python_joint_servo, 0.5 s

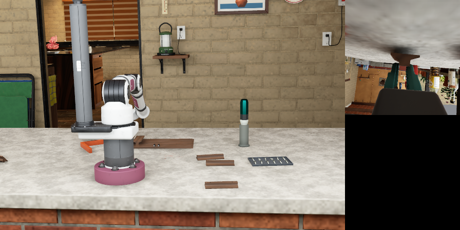R joints -2 85 44 46 86 29, 541 235 32, 1 91 -42, -100 1 0, 13. Camera -1460 -347 487, 98 11 -18, 11 -99 -2
arm.servo_j([-0.027, 1.477, 0.775, 0.808, 1.507, 0.498])
arm.gripper.move(0.013)

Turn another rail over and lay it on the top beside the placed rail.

arm.servo_j([-0.110, 1.167, 1.123, 0.734, 1.308, 0.512])
arm.gripper.move(0.008)
